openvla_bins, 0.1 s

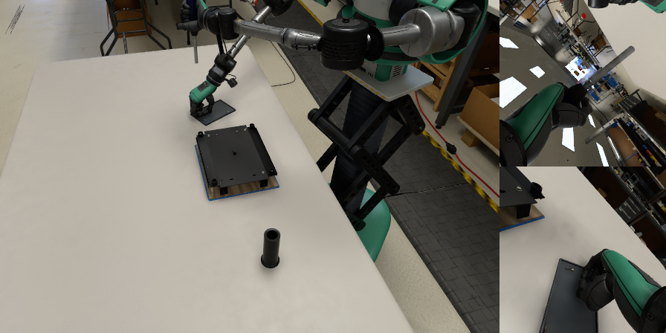R -180 -191 1403, -4 74 67, -89 28 -36, 0, tips 18 40 106, 19 53 108, 7 44 74, -10 40 66, -21 39 60. L -229 -436 1092, -99 -7 15, -17 57 -80, 0, tips 35 -64 102, 20 -38 67, 5 -37 67, -9 -33 63, -22 -32 60. Base. Camera 819, 1 -73 -68

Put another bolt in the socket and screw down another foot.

128 127 127 128 128 128 0 128 128 128 128 128 128 128 128 128 128 128 128 128 128 128 128 128 128 128 128 128 0 128 128 128 128 128 128 128 128 128 128 128 128 128 128 128 128 128 128
